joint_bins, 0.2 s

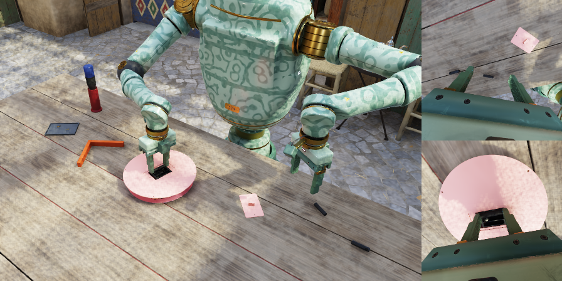R joints 60 21 -70 94 91 -116 27, 469 -80 52, 5 -1 -100, -97 23 -5, 48. L joints 113 79 -115 123 115 -95 42, 383 371 171, 1 0 -100, -50 -87 -1, 78. Torso joints 309. Base. Camera 1130 576 836, -66 -45 -60, -57 82 1

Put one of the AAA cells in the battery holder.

129 127 130 121 136 128 123 87 128 128 128 128 128 128 128 180 128 128 128 128
